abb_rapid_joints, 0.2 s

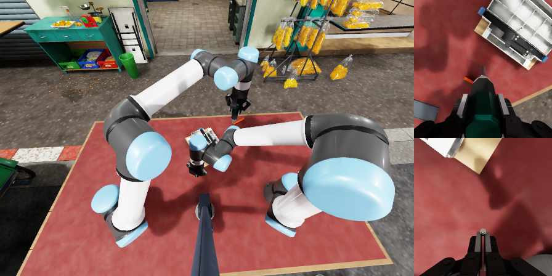R joints 53 9 125 132 81 -96, 190 37 72, -15 8 -99, -52 -86 1, 2. L joints 47 33 52 83 90 17, 445 -196 318, -2 0 -100, 50 87 -1, 33. Camera -89 -4 852, 56 -4 -83, -6 -100 0
T_ROB_R: MoveAbsJ [52.9,9.0,124.8,132.5,81.0,-96.0], vmax, fine, tool0;
T_ROB_R: g_MoveTo 1.7;
T_ROB_L: MoveAbsJ [47.3,32.7,51.6,83.1,89.8,17.5], vmax, fine, tool0;
T_ROB_L: g_MoveTo 33.0;

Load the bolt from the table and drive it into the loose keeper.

T_ROB_R: MoveAbsJ [49.7,4.0,126.2,126.9,79.5,-92.6], vmax, fine, tool0;
T_ROB_R: g_MoveTo 0.0;
T_ROB_L: MoveAbsJ [47.3,32.7,51.5,82.9,89.9,17.5], vmax, fine, tool0;
T_ROB_L: g_MoveTo 0.0;
